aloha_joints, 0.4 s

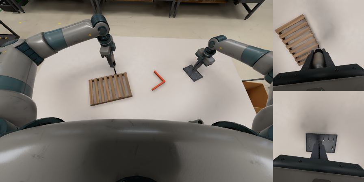R joints 66 53 -86 75 -100 71 90, 638 -469 31, 0 0 -100, -92 -39 0, 2. L joints 69 37 -76 107 -106 95 -26, 577 179 163, 0 1 -100, 100 -4 0, 36. Torso joints 768. Base. Camera 117 0 710, 42 1 -91, 2 -100 0
[1.205, 0.653, -1.330, 1.859, -1.849, 1.663, -0.447, 0.28, 1.144, 0.924, -1.502, 1.301, -1.751, 1.240, 1.565, 0.02, 0.768, 0.000, 0.000, 0.000]

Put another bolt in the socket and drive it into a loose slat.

[1.200, 0.654, -1.333, 1.856, -1.852, 1.661, -0.450, 0.00, 1.144, 0.927, -1.456, 1.429, -1.655, 1.232, 1.287, 0.03, 0.768, 0.000, 0.000, 0.000]
